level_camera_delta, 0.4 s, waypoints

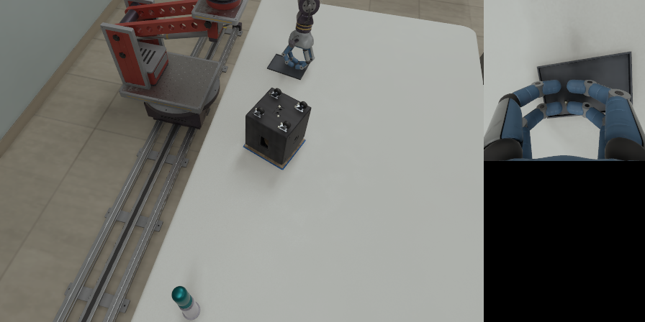R 220 983 1091, -7 97 -23, -83 8 55, 7, tips 19 -12 131, 18 12 130, -18 11 130, -18 -11 130. Base. Camera 1001, 0 84 54, 100 0 0

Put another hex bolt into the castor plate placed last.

R498511500501500500501t500500500i500500500m500500500r500500500 B500500500
